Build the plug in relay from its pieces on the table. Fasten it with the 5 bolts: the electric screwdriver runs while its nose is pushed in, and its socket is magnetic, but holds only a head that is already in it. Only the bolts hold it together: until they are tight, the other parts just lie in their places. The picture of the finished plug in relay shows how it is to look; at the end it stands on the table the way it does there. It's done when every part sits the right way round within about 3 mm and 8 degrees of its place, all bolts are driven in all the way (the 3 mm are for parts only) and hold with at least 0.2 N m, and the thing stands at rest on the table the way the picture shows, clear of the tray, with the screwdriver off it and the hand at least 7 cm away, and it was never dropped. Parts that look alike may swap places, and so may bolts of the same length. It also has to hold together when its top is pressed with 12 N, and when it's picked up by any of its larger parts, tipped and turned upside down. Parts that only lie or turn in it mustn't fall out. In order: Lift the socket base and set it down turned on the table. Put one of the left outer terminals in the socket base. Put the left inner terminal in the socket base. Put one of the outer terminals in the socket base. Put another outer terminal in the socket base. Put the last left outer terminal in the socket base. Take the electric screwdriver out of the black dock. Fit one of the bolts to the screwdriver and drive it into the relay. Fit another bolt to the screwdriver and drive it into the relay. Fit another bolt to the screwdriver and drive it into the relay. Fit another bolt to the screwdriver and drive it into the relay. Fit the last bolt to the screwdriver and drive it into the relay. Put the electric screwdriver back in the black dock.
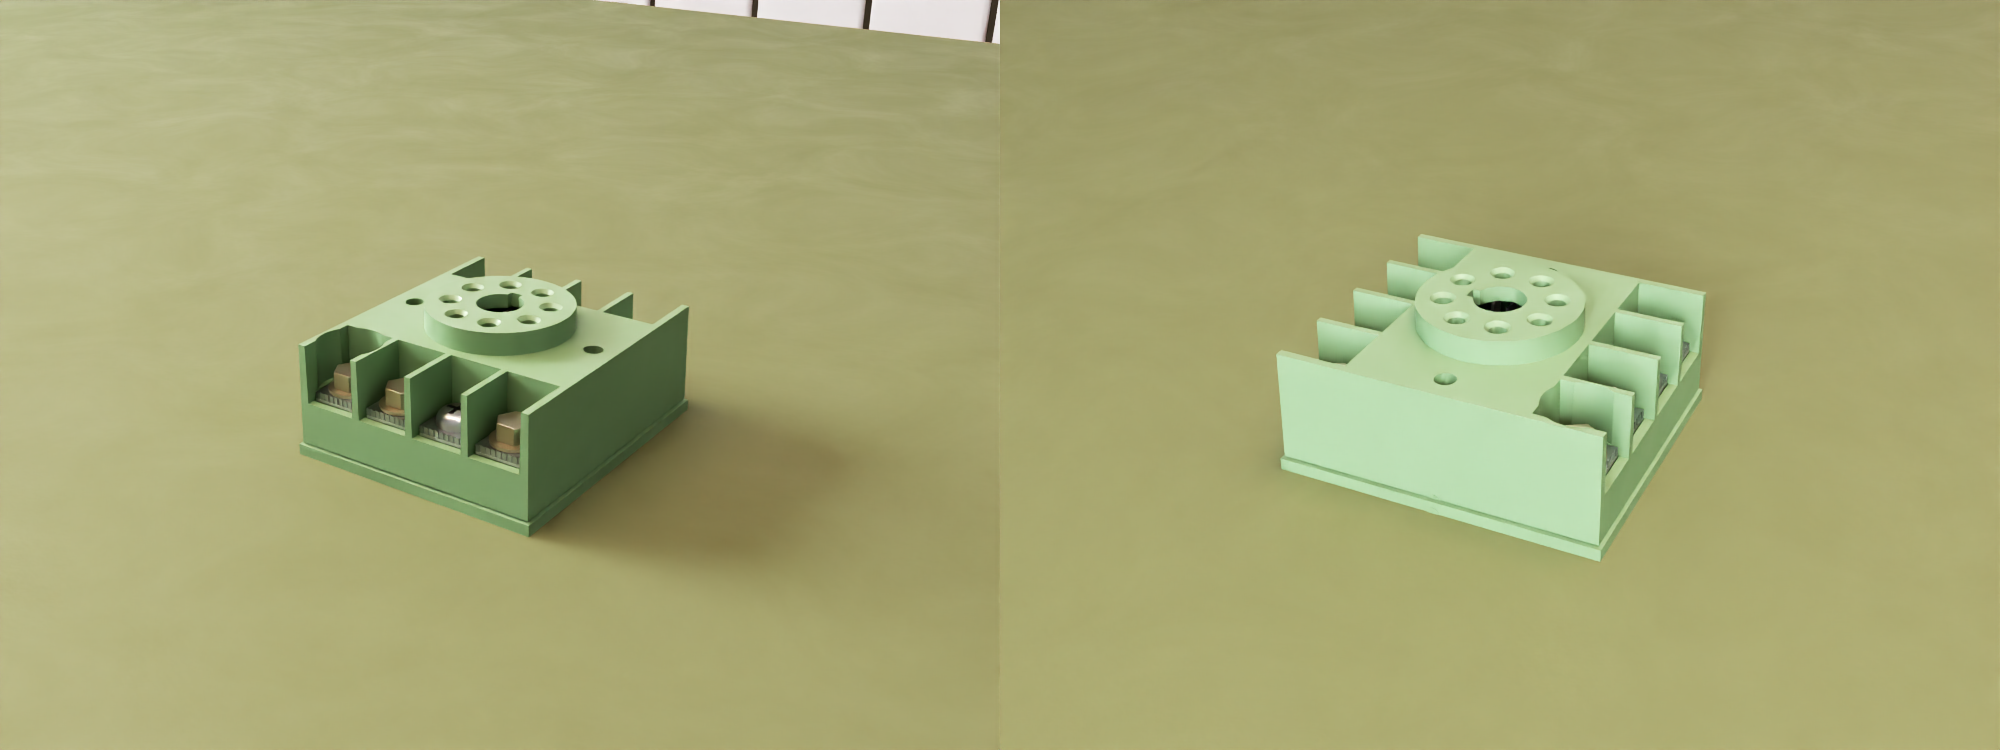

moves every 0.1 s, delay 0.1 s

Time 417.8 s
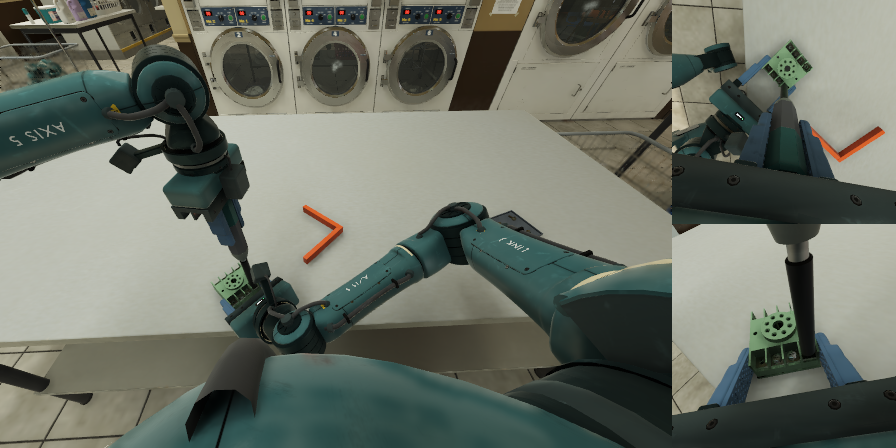C546 R452618315434546559567500574065e552578319 L459578318500600499512501599028e397533278 E483546

hold
hold
L500505500
hold
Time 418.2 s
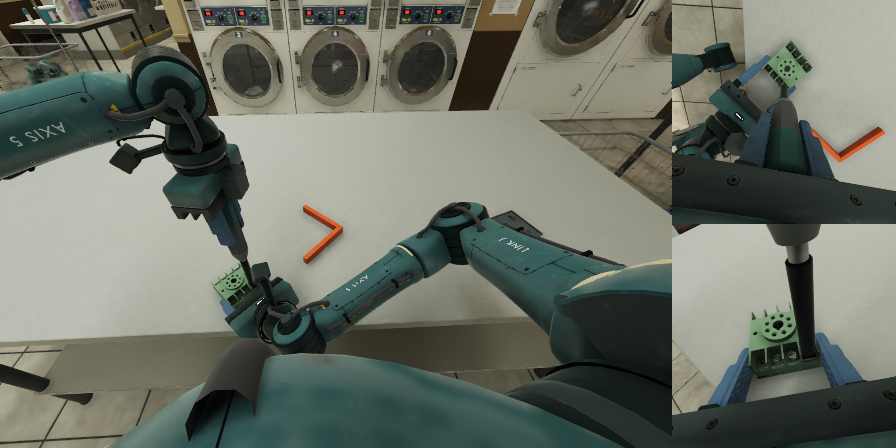C546 R452618315434546559567500574065e552578319 L459578318500600499512501599028e397533278 E483546

hold
hold
L499505501
hold
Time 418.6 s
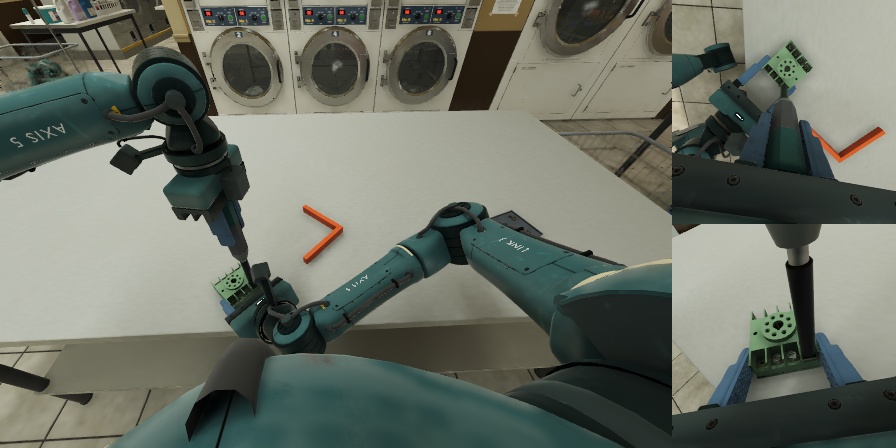C546 R452618315434546559567500574065e552578319 L459578318500600499512501599028e397533278 E483546

L500505500
L500505500
hold
hold
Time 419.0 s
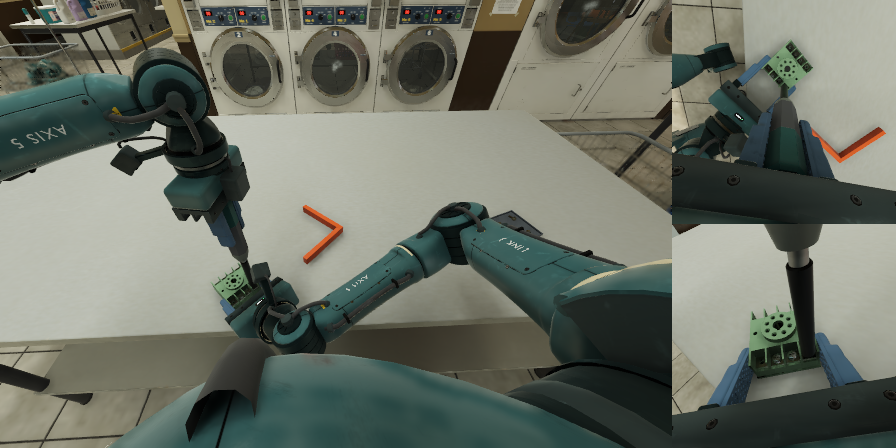C546 R452618315434546559567500574065e552578319 L459578318500600499512501599028e397533278 E483546

hold
L500505501
hold
L499505500
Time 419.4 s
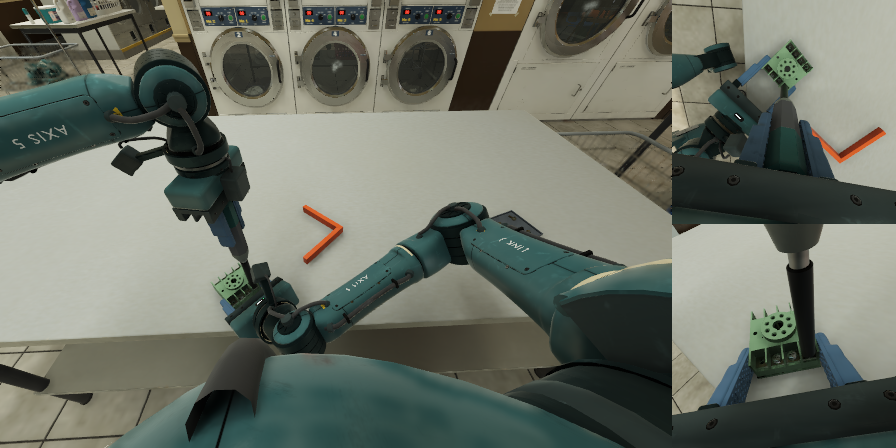C546 R452618315434546559567500574065e552578319 L459579318499600499512501599028e397533278 E483546

L499505500
hold
L500505501
hold
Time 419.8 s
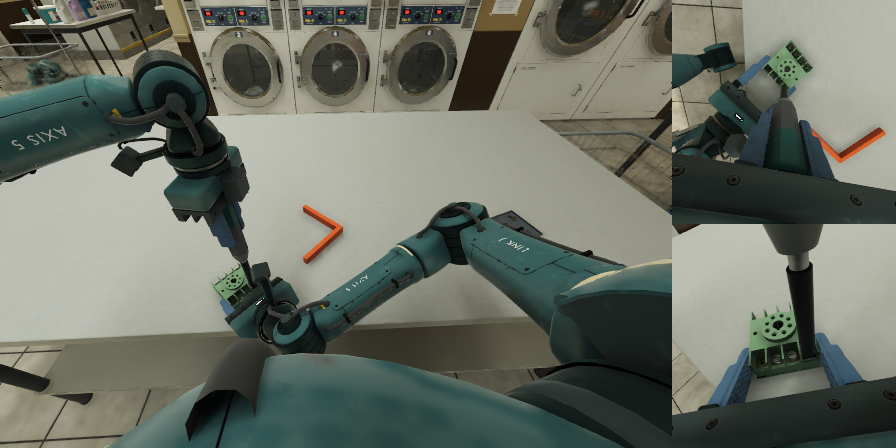C546 R452618315434546559567500574065e552578319 L459579318500600499512501599028e396533278 E483546

hold
hold
hold
Le501517502
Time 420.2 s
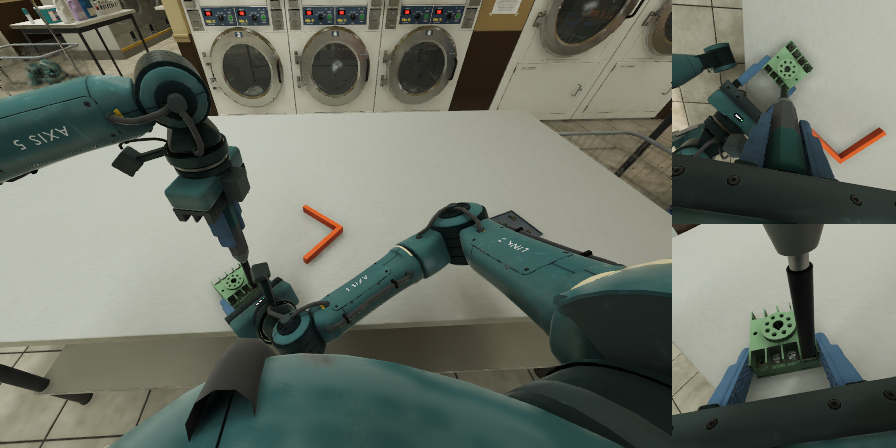C546 R452618315434546560567500574065e552578319 L459579318500600499512501599028e397533278 E483546

hold
L499504500
L499502500500499500500
L500500500500498500500
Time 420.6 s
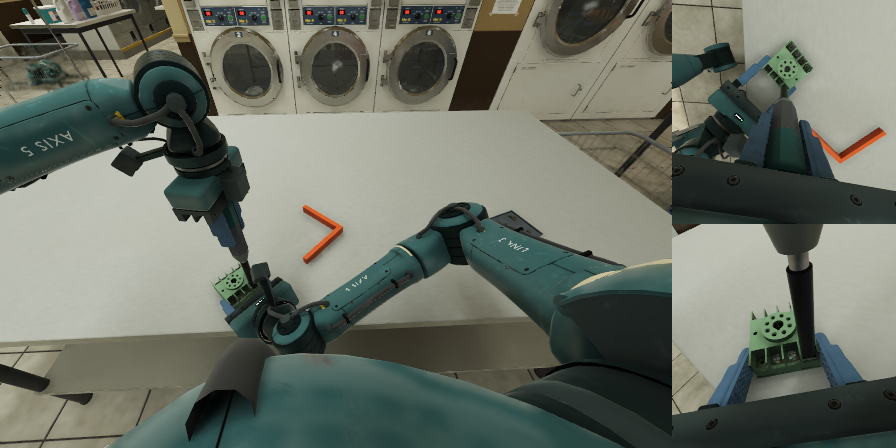C546 R452618315434546560567500574065e552578319 L459579318500600499512501599028e397537278 E483546

L500498501
L500498501500499500500
L500497501500499500500e500494500
L500494500500499500500
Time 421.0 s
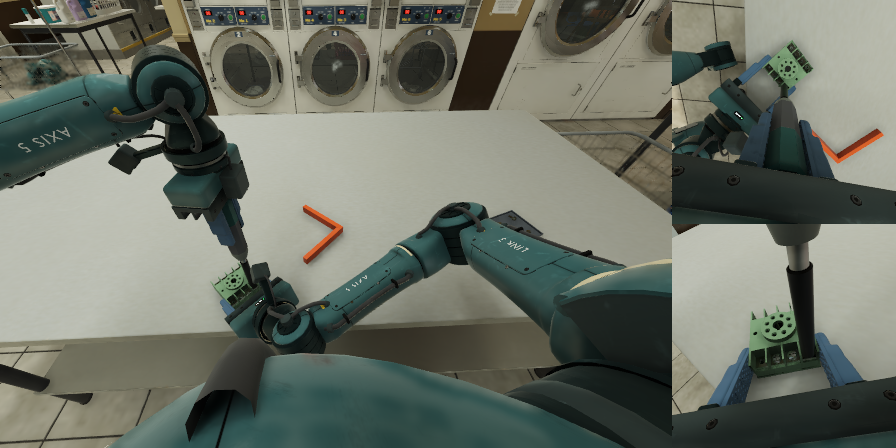C546 R452618315434546560567500574065e552578319 L459578318500600499510501600028e397537278 E483546

L500493500e500488499
L500494500
L500494501
L500493500
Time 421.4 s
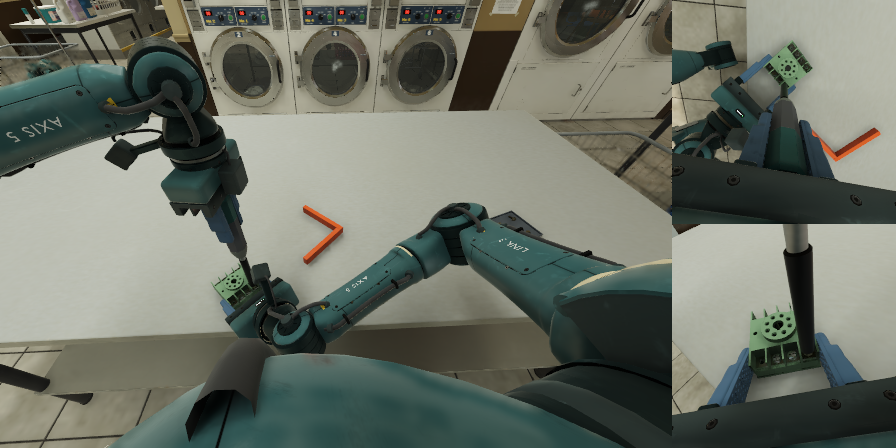C546 R452619315434546559567500574065e552578319 L459576318500600499509501600028e397533278 E483546

L500494500
L500495500
hold
hold
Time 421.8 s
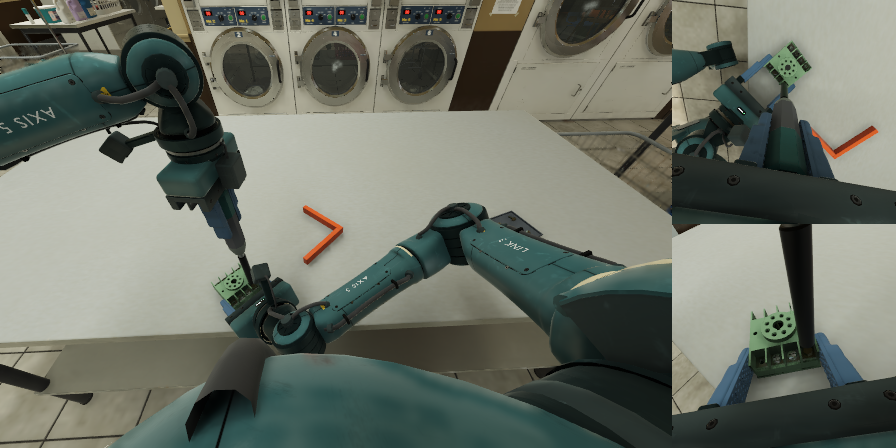C546 R452619315434546559567500574065e552578319 L459574318500600499509501600028e397532278 E483546

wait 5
R500502500
R500501500499500499514
R500500500500500499513
R500499500
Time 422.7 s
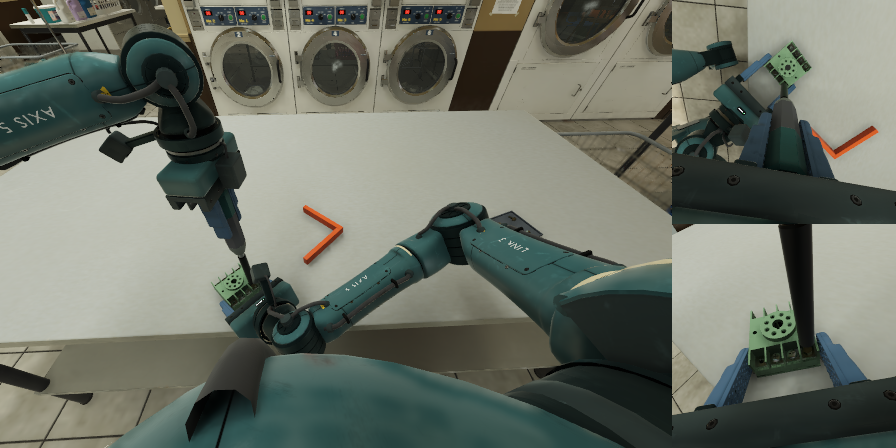C546 R452619315435547559567500574074e552578319 L459574318500600499509501600028e397532278 E483546

hold
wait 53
R501499499 L500498500
R505495495 L500490500
R510490491 L500480500e501481498
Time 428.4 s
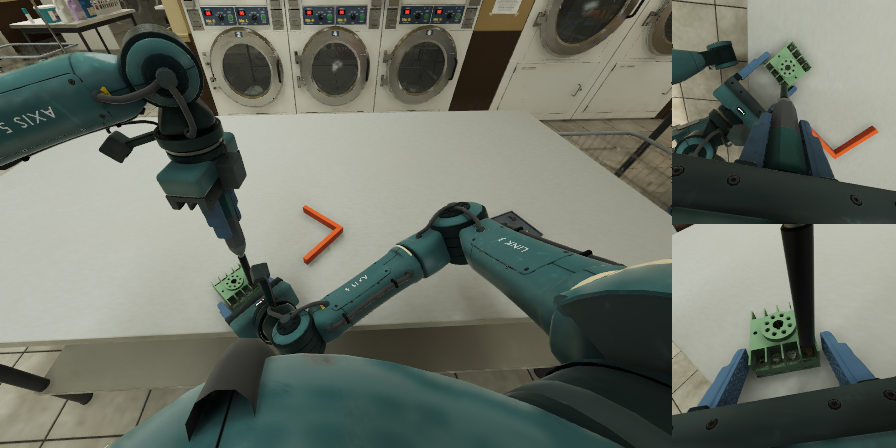C546 R452618315435547559567500574078e552578319 L459574318500600499509501600028e397532278 E483546

R513485488 L497470498e499471494
R514482487 L493464495501500500500e496467489
R514484491 L489465493e494470485
R513487498499500501500 L487470492501500500500e493474484
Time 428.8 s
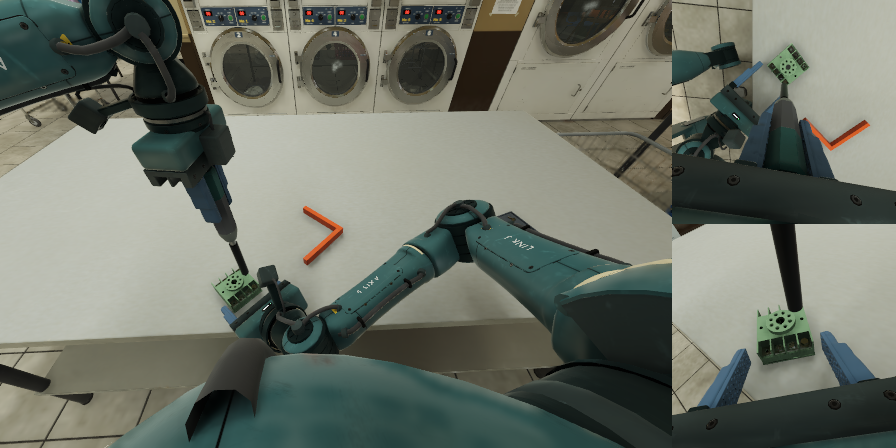C546 R457613310434547559567500574078e555577319 L458563317500600500509500600028e397522275 E483546

R518488508497502502500 L490477494e495480487
R526488516494504503503 L494485497
R532491520490506506500 L497493499e500493496
R534492521487508508493
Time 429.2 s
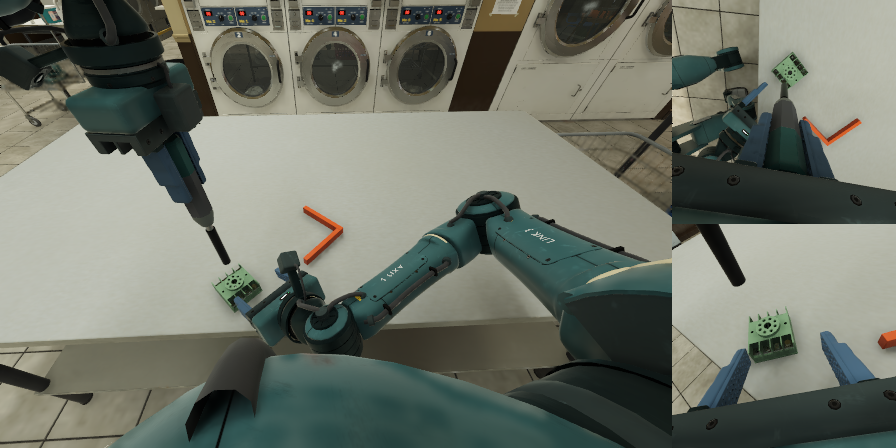C546 R464608312435548559568504573078e565573321 L454553314500600501509499600028e395513270 E483546

R533494519484510509500
R530495517482512510490 L500499500
R528496514481514511500
R527497512481515511496
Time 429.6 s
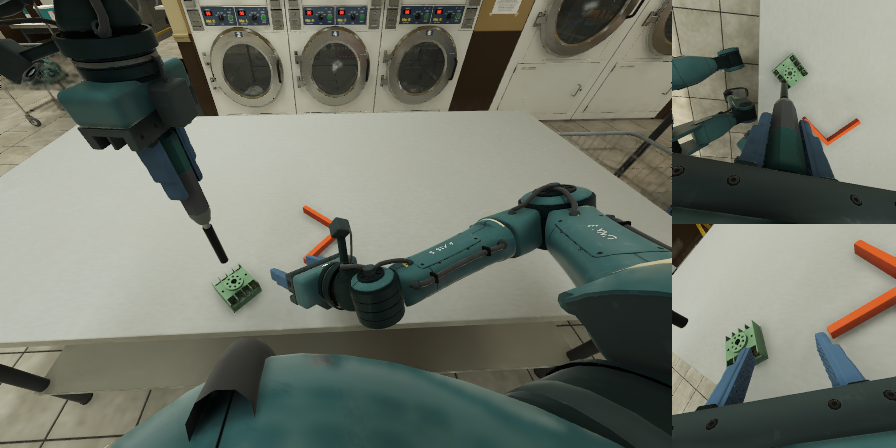C546 R480604321437553556576531557067e585567317 L453552314500600501509499600028e395512269 E483546

R526498513481515511500
R524498514480516511496
R524498513480517511500
R524498512480517511497
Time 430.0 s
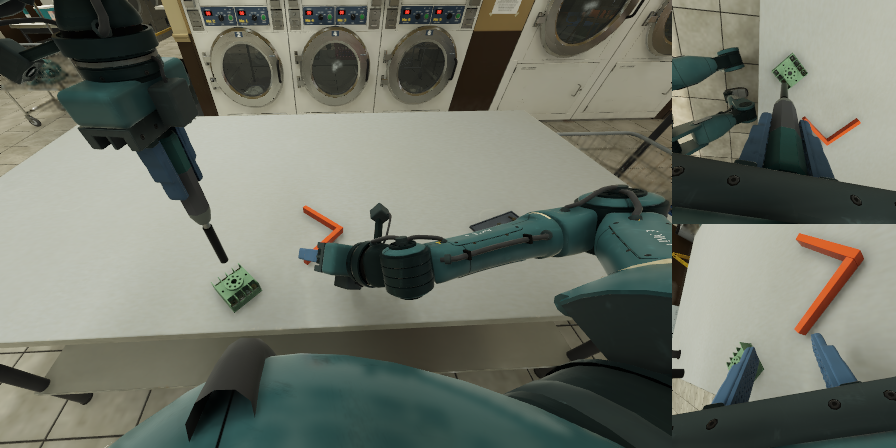C546 R492603327440559554578557524059e598563310 L453552314500600501509499600028e395512269 E483546

R523499511480518510500
R522500511481519510496
R521499510481519510500
R521498509481520510497
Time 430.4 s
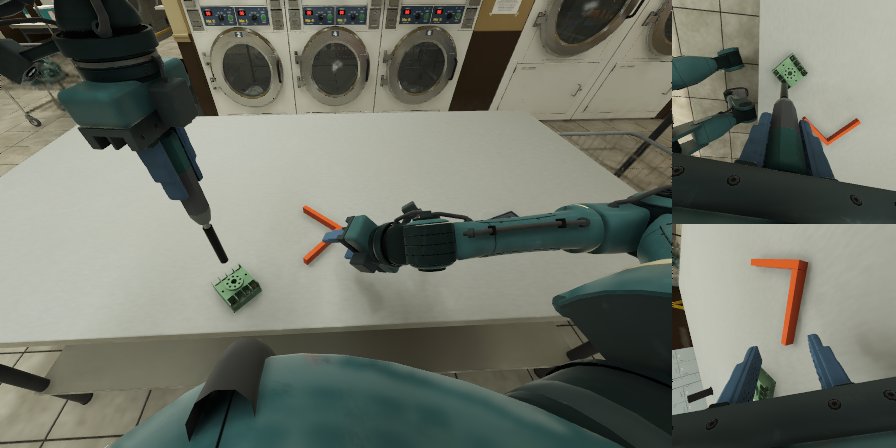C546 R502602332445566551569571484052e607559304 L453552314500600501509499600028e395512269 E483546

R520498509481521510500
R520499509481521510497
R521499509481521509500
R521499509482521508497
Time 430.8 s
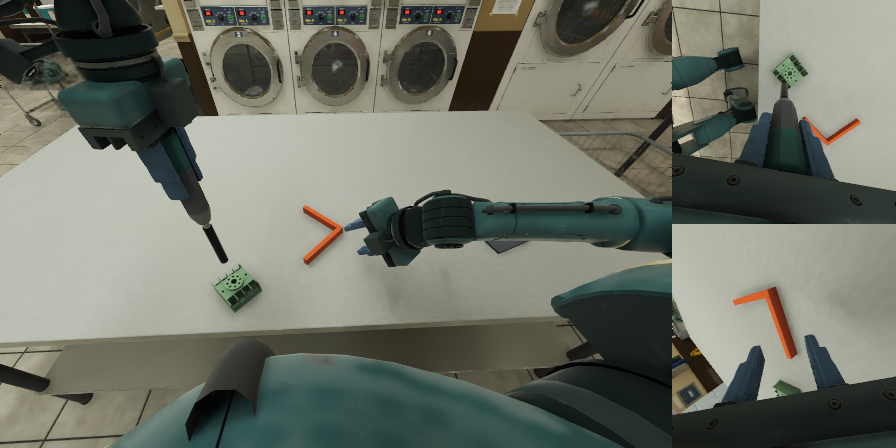C546 R510601336449571548549570448046e613555299 L453552314500600501509499600028e395512269 E483546

R520499509483522509500
R520500507483523508497
R521500507482524508500
R520500508483524508497
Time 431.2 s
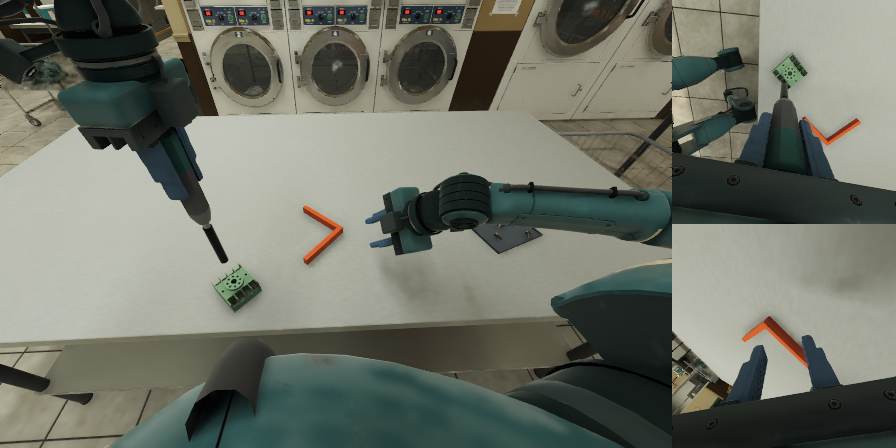C546 R519601340454577544518556419040e617551295 L453552314500600501509499600028e395512269 E483546

R520500509484524507500
R520500509484525507497
R519500508485525506500
R520500508485525506497
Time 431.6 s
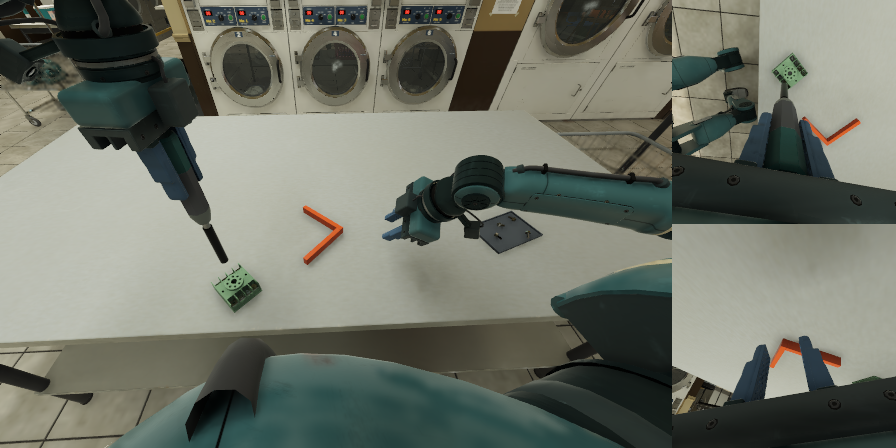C546 R529601344461584538475530408034e619549292 L453552314500600501509499600028e395512269 E483546

R520500508485526506500
R520500507485526506497
R520500508486526505500
R520500508487526504497
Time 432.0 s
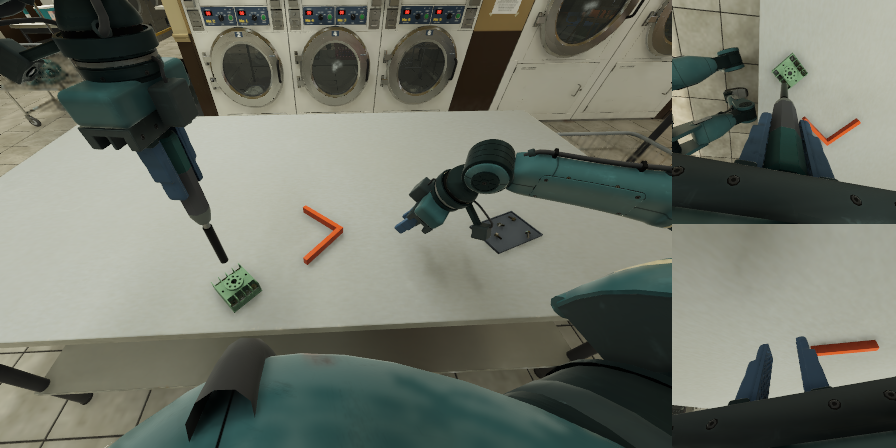C546 R537601347466588533442508419028e621547290 L453552314500600501509499600028e395512269 E483546

R520501508487527504500e501495500
R519500507488527504497
R520499507488527503500
R521500507488528503496
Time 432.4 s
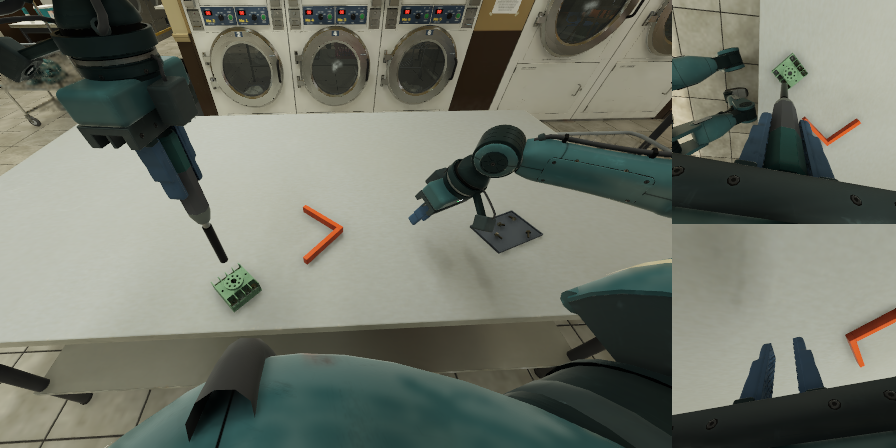C546 R547601351473592527412488454022e621545290 L453551314500600500509500600028e395512269 E483546

R521501508489528502500
R521501508489528502497
R521501508490528502500
R522501508491528501500
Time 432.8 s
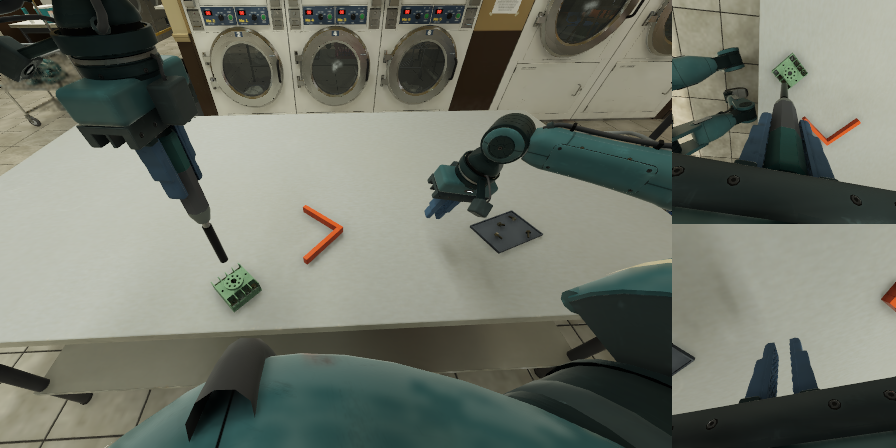C546 R555601353479595521402480492015e621545290 L453551314500600501509499600028e395512269 E483546

R523501507491528500500
R523501507491528500500
R524501508492528500500
R525501508493528500503
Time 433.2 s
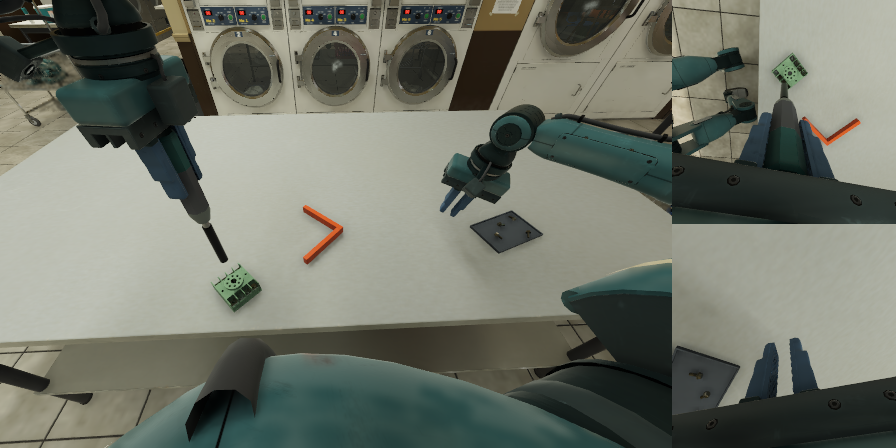C546 R566602357486598514411481541015e621545290 L453551314500600501509499600028e395512269 E483546

R525501508493527499500
R526501508493527498495
R527502509494527498500
R528502509495526498500
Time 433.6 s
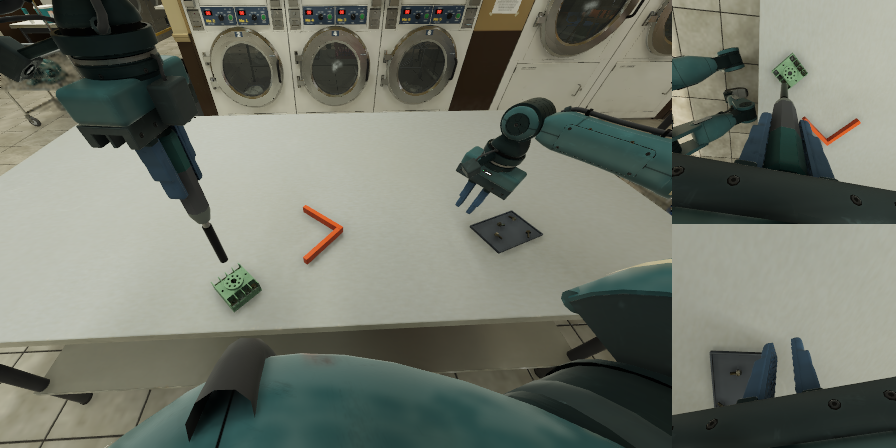C546 R578602361492599508436489576016e620546291 L453551314500600501509499600028e395512269 E483546

R530503508496525498500
R532504507496524497500
R536505508496523497500
R537507508497521497500e498498503
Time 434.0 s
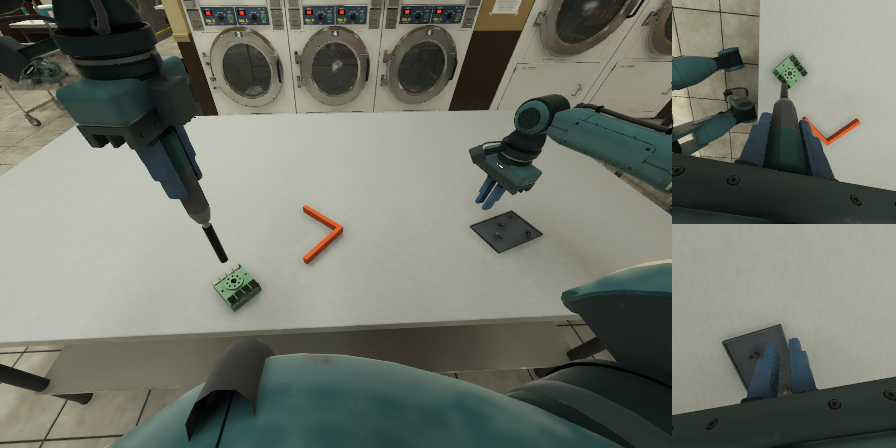C546 R591603364497600503470496595013e619546293 L453551314500600501509499600028e395512269 E483546

R536511504498516498500
R533513500499511498500
R524514495500506499500
R514514492500503499500
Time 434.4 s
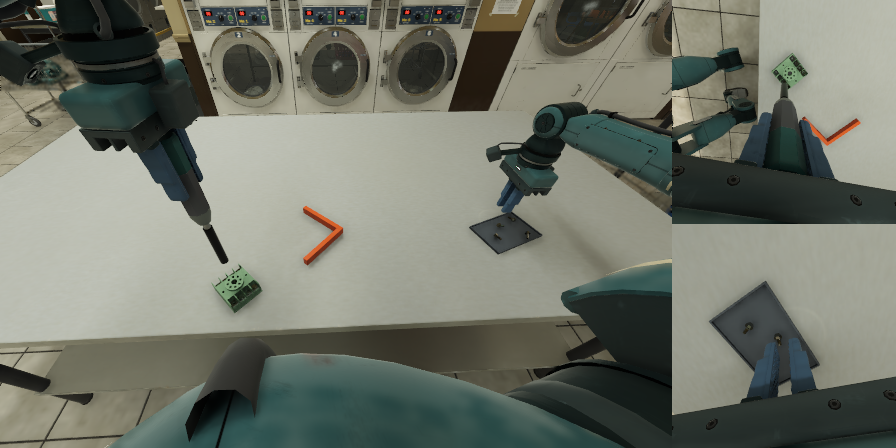C546 R606609366500600499496501600013e619547293 L453552314500600501509499600028e395512269 E483546

R506512494
R501511498
hold
R500502500
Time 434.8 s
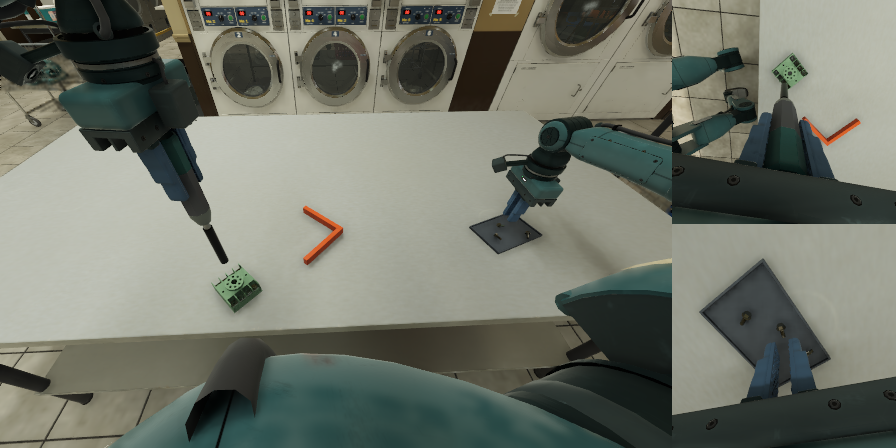C546 R610613364501600499498501600013e620547291 L453552314500600501509499600028e395512269 E483546

hold
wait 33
R500502500
R501507499500500501500
R501511499
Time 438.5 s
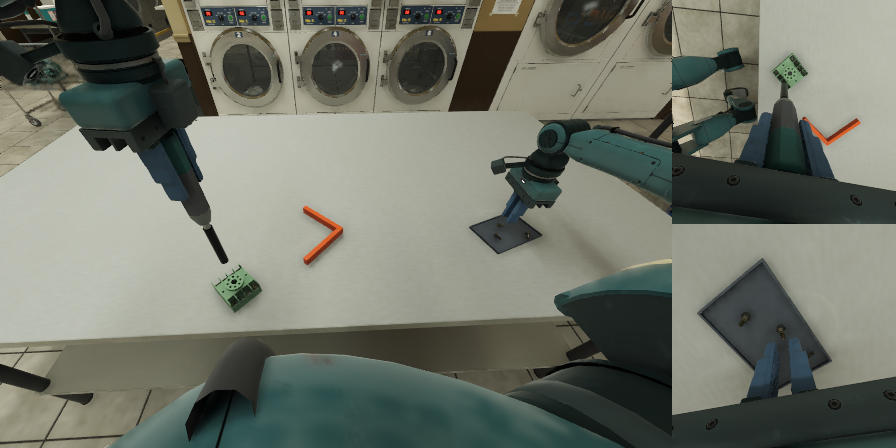C546 R610615364501600499498501600013e620547291 L453552314500600501509499600028e395512269 E483546

R501510499
R500509500500499501500
R500507500
R500505500
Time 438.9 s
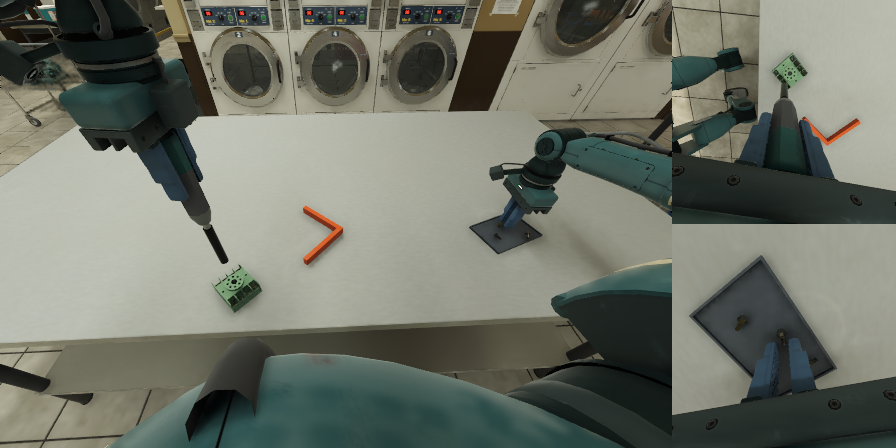C546 R610619364499600499498501600013e620549291 L453552314500600501509499600028e395512269 E483546

R500503500
R500502500
R500502500
R500502500
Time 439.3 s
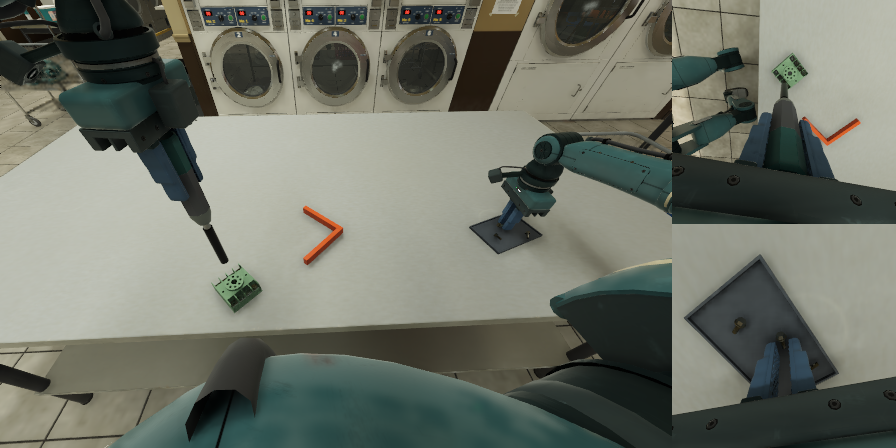C546 R610621364499600499497501600013e620549292 L453552314500600501509499600028e395512269 E483546

hold
R500501500
R500501500500500500487
hold
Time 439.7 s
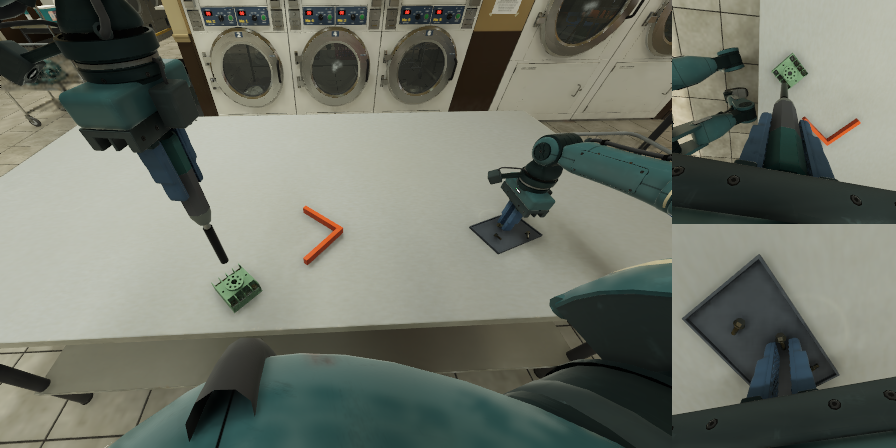C546 R610621364499600499497501600013e619549292 L453552314500600501509499600028e395512269 E483546

hold
hold
hold
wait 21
R500494500
